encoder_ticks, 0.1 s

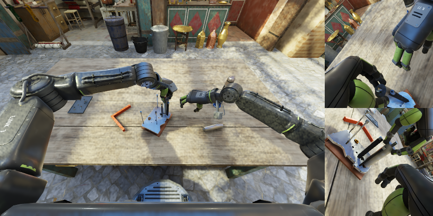R joints 55 53 -61 106 81 -47 -29, 500 -143 92, 24 10 -97, 36 91 19, 58, tips 15 10 124, 24 83 126, 6 83 125, -10 40 66, -21 39 60. L joints 87 25 -89 100 60 -59 48, 514 -25 152, 1 -6 -100, -82 57 -5, 20, tips 15 -23 124, 23 -58 125, 6 -59 125, -10 -43 56, -22 -42 51. Torso joints 362. Base. Head 0 50. Camera 101 -1 566, 64 0 -77, 0 -100 0
2669,2655,1349,3253,2968,1517,1722,58,15,10,124,24,83,126,6,83,125,-10,40,66,-21,39,60,3033,2338,1037,3189,2734,1371,2597,20,15,-23,124,23,-58,125,6,-59,125,-10,-43,56,-22,-42,51,362,0,0,2048,2049,2616

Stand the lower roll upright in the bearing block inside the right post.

2669,2655,1349,3254,2968,1517,1723,58,16,9,125,24,83,126,6,84,126,-10,40,65,-21,39,59,3035,2338,1038,3190,2736,1369,2597,5,17,-48,117,21,-46,121,5,-46,119,-10,-43,56,-21,-41,52,362,0,0,2048,2049,2616
